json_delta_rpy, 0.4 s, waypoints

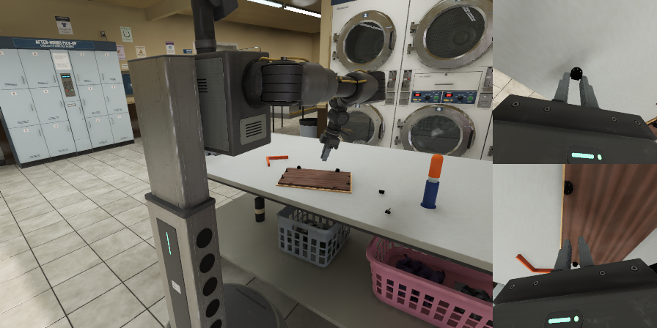R 611 -132 96, 1 28 -96, -73 -66 -19, 14. L 443 511 56, 0 -14 -99, 59 -80 11, 20. Base. Camera -520 -654 492, 70 63 -32, 66 -75 -5

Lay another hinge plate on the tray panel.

{"right": {"position": {"x": -41.3, "y": 36.0, "z": 17.4}, "rotation": {"roll": 11.9, "pitch": -8.0, "yaw": 15.5}}, "left": {"position": {"x": 12.4, "y": -102.6, "z": 7.2}, "rotation": {"roll": -9.3, "pitch": -8.2, "yaw": -24.3}, "grip": 0.00}}
